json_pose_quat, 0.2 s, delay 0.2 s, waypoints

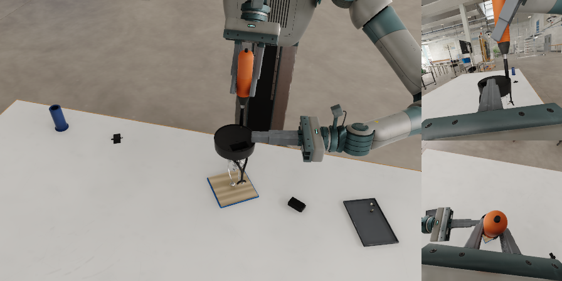R 534 8 1098, 57 0 -82, 0 -100 0, 36. L 562 56 978, 18 -98 -3, -98 -18 0, 0. Base. Camera 1274 125 1626, -71 -19 -68, -26 97 -1
{"right": {"position": [0.534, 0.008, 1.098], "rotation": [0.000, 0.954, 0.001, 0.298], "gripper": 0.036}, "left": {"position": [0.562, 0.056, 0.978], "rotation": [0.446, 0.551, -0.460, 0.535], "gripper": 0.000}, "base": [0.000, 0.000, 0.000]}

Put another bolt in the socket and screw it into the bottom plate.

{"right": {"position": [0.533, 0.009, 1.096], "rotation": [0.000, 0.954, -0.003, 0.299], "gripper": 0.026}, "left": {"position": [0.562, 0.056, 0.977], "rotation": [0.445, 0.551, -0.462, 0.534]}}
